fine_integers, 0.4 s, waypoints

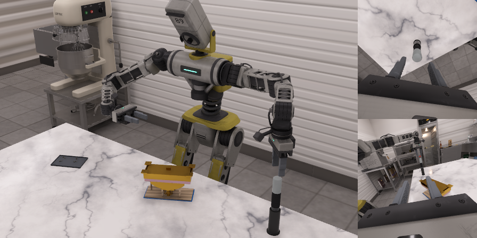R 410 -43 260, 0 100 0, 100 0 0, 44. L 437 623 268, 0 0 -100, -71 -71 0, 58. Base. Camera 1642 1181 1031, -71 -58 -41, -63 78 -2
40996,-4285,25988,-12060,-12077,-12087,4391,43656,62333,26780,-29011,12017,49,5765,0,0,0

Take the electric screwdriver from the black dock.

40994,-4283,25988,-12057,-12081,-12090,4391,43683,62378,15552,-29009,12016,45,5765,0,11,2
